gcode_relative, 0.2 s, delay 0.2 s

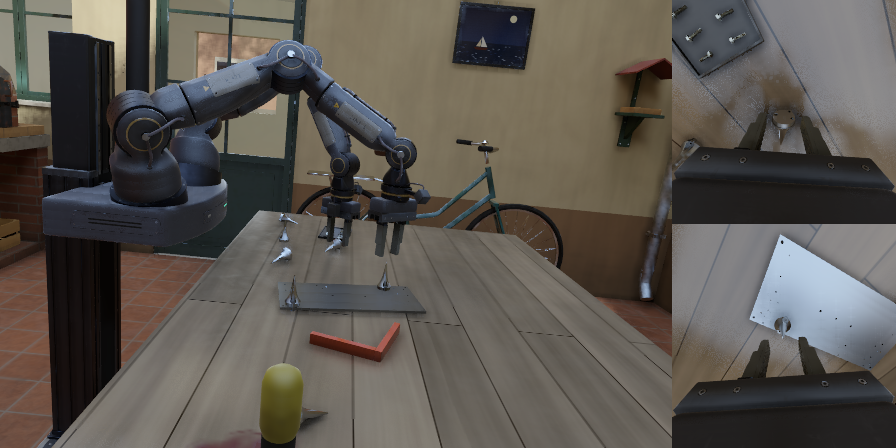R 601 -101 102, -2 -1 -100, -76 -65 2, 39. L 480 216 29, 0 0 -100, 81 -59 0, 46. Base. Camera 498 -1214 415, -2 97 -23, 99 4 9

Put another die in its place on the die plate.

T2 G91 G1 X1.0 Y-0.1 Z-2.6
